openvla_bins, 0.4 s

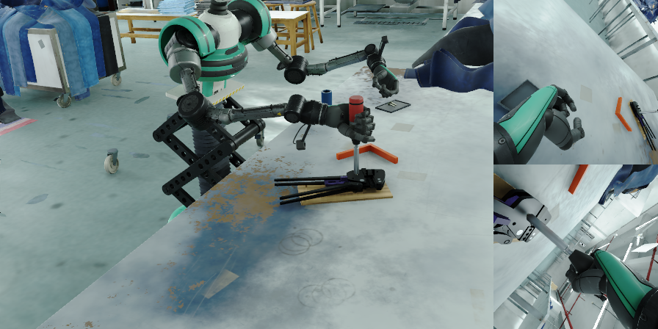R 328 -77 1358, 59 40 -70, 80 -17 58, 0, tips 37 65 102, 19 34 73, 6 33 73, -9 28 70, -21 27 69. L 496 -267 1931, -48 66 -58, -86 -49 16, 5, tips 18 -32 107, 18 -62 108, 7 -44 74, -10 -40 66, -21 -39 60. Base. Camera 720, -9 -90 -43

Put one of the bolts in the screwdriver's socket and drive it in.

130 128 130 128 128 128 0 128 128 128 128 128 128 128 128 128 128 128 128 128 128 128 128 128 128 128 128 128 14 128 128 128 128 128 128 128 128 128 128 128 128 128 128 128 128 128 128
